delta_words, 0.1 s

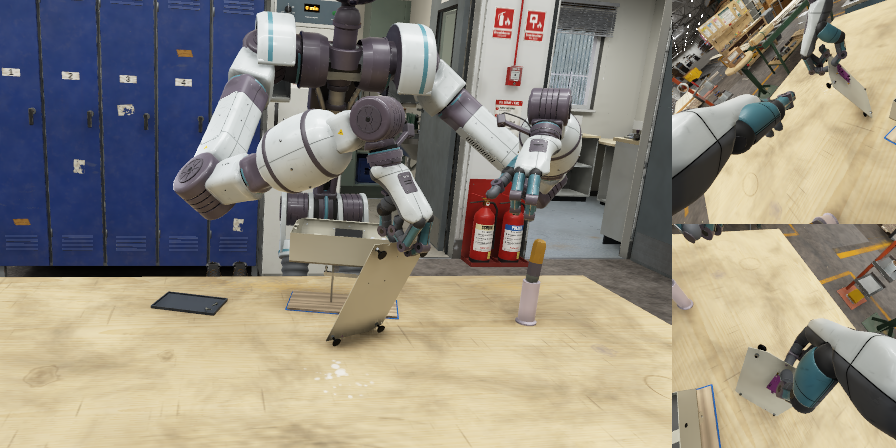R 133 315 1115, -17 92 35, 65 37 -67, 0, tips 25 49 131, 27 74 133, 8 56 79. L 407 258 1225, 0 100 0, 34 0 94, 0, tips 83 -118 99, 33 -101 130, 7 -105 137. Base. Camera 532, 2 24 97, 100 -6 0

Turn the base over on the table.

R left 1 down 3 away 1t500500500i500499499m500499501 L right 0t500500500i500500500m500500500 B500500500
